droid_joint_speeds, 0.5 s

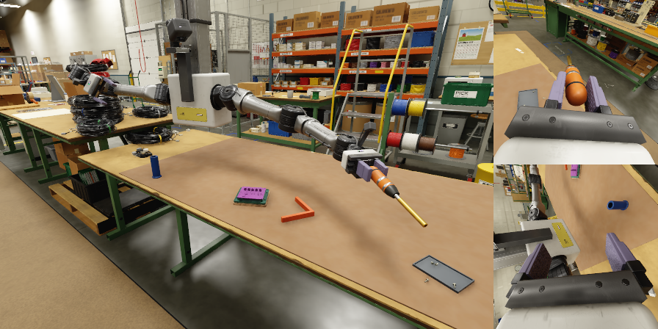R joints 116 79 -97 116 -24 77 5, 364 -281 424, -20 84 -50, 44 -38 -82, 92. L joints 44 75 -41 32 -3 12 -97, 472 951 259, 81 58 -9, 59 -81 1, 33. Torso joints 286. Base. Camera 1216 982 537, -81 -47 -35, -49 87 -2

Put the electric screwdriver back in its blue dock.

[0.00, 0.00, 0.00, 0.00, 0.00, 0.00, 0.00, 0.02, 0.20, -0.05, -0.24, 0.34, -0.14, 0.10, 0.25, 1.00, 0.000, 0.000, 0.000, 0.000]
